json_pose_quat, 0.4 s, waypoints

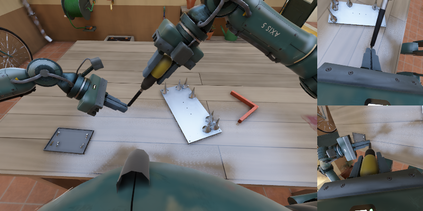R 409 -36 260, 0 61 -79, 0 -79 -61, 35. L 409 66 145, 0 -71 -71, -100 0 1, 2. Base. Camera 107 -10 483, 66 -8 -75, -13 -99 0
{"right": {"position": [0.409, -0.036, 0.260], "rotation": [0.321, -0.947, 0.002, 0.000], "gripper": 0.035}, "left": {"position": [0.409, 0.066, 0.145], "rotation": [0.272, 0.655, -0.652, 0.269], "gripper": 0.002}, "base": [0.000, 0.000, 0.000]}

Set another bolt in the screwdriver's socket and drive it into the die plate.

{"right": {"position": [0.408, -0.036, 0.261], "rotation": [0.322, -0.947, 0.002, 0.000], "gripper": 0.001}, "left": {"position": [0.409, 0.060, 0.152], "rotation": [0.271, 0.654, -0.652, 0.271], "gripper": 0.000}}
